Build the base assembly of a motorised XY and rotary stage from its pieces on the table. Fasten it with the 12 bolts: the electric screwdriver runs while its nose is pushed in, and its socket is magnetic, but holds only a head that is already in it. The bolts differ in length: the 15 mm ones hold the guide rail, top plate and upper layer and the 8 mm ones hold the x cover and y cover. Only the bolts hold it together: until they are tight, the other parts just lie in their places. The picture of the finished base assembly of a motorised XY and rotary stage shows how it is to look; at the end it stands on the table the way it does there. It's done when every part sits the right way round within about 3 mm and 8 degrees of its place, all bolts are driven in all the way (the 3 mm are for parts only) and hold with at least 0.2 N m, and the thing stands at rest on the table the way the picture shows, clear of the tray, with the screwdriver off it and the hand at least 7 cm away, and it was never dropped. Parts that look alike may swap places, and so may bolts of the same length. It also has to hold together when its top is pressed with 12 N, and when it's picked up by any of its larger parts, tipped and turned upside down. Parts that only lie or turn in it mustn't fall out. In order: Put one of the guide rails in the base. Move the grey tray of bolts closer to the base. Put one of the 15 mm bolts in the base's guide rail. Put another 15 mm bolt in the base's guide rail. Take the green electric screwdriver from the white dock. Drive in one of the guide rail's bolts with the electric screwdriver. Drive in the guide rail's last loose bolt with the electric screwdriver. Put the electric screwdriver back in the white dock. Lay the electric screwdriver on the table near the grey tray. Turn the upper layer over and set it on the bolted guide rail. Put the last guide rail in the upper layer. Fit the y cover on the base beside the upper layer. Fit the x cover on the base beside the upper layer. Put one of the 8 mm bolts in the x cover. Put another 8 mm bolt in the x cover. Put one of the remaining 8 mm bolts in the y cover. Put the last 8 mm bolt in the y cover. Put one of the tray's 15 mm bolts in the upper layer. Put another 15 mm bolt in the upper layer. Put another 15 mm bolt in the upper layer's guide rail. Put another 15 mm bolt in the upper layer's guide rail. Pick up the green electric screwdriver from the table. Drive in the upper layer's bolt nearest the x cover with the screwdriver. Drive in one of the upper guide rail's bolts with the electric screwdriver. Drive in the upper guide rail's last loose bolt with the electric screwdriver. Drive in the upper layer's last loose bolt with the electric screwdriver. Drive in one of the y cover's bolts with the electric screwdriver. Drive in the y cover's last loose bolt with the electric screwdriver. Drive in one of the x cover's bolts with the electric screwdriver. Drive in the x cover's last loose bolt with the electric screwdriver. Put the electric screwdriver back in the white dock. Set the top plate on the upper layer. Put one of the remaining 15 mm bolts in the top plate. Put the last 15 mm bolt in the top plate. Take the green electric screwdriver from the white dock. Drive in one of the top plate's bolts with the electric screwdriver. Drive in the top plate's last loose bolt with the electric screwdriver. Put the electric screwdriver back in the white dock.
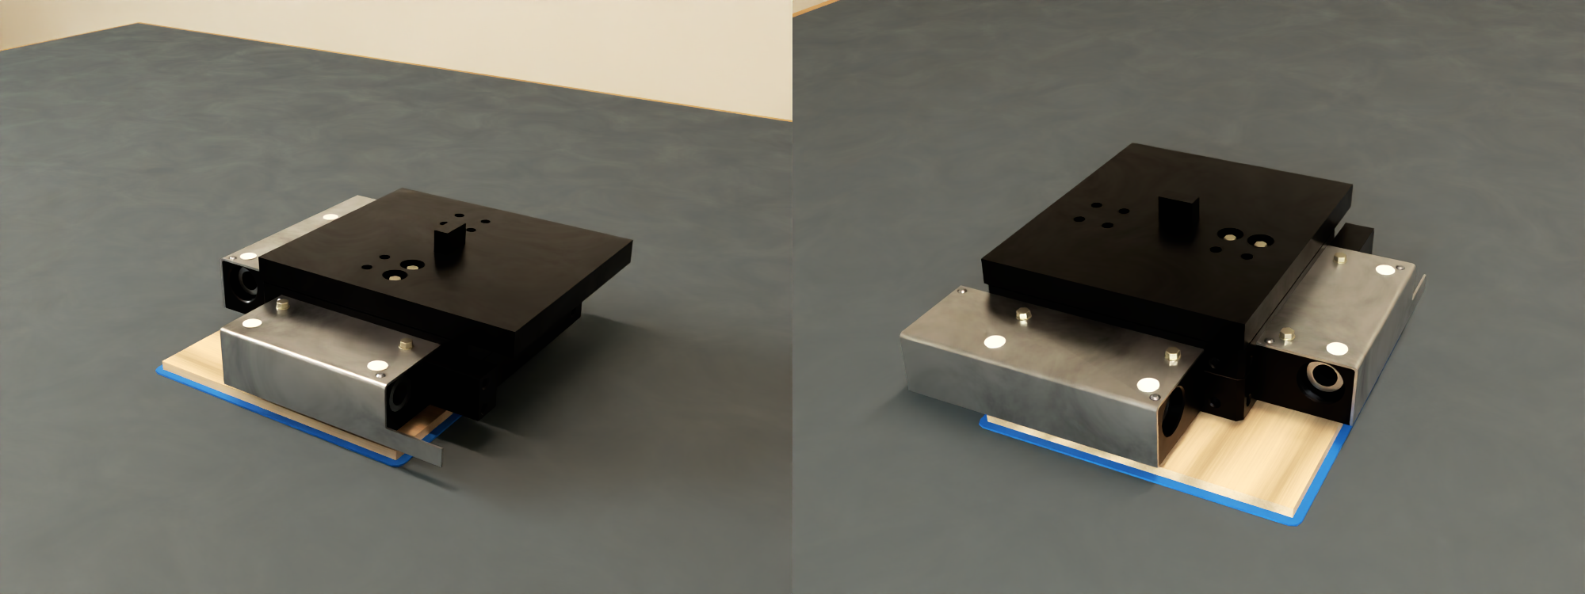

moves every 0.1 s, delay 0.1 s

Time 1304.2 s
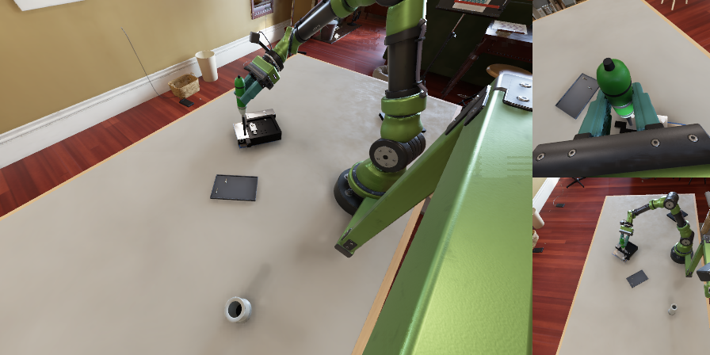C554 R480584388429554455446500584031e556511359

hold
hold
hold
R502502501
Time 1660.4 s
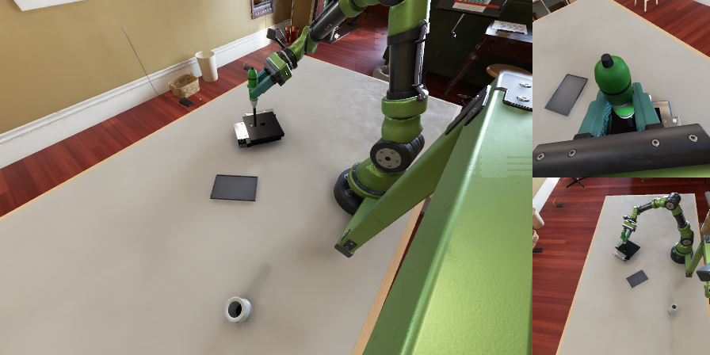C554 R488584399421554469463500593031e556510356

hold
hold
hold
hold
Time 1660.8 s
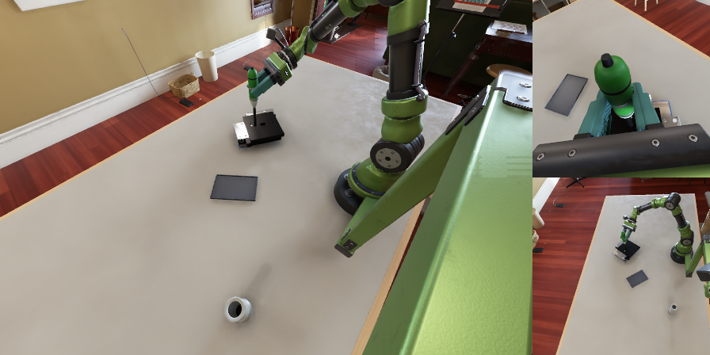C554 R488584399422554469463500593031e556510356

hold
hold
Re512499507
hold
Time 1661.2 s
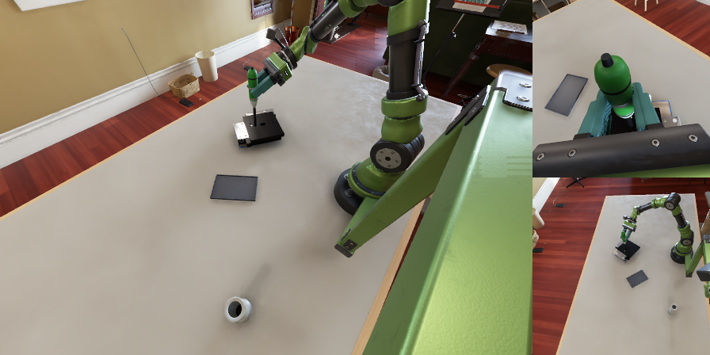C554 R488584399422554469463500593031e556510356

R501506499
hold
hold
hold
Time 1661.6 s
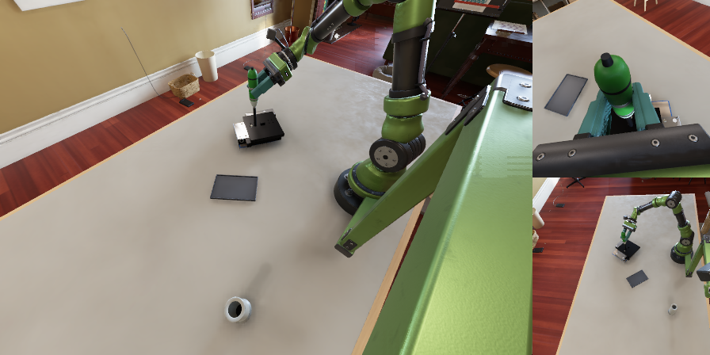C554 R488584399421554469463500593031e559510357

hold
hold
hold
hold
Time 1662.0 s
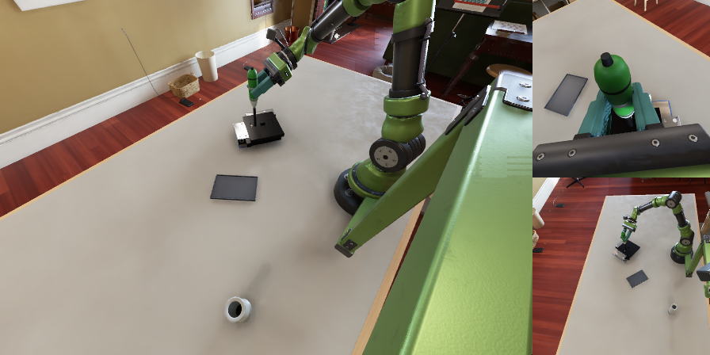C554 R488584399421554469463500593031e559510357

hold
hold
hold
hold
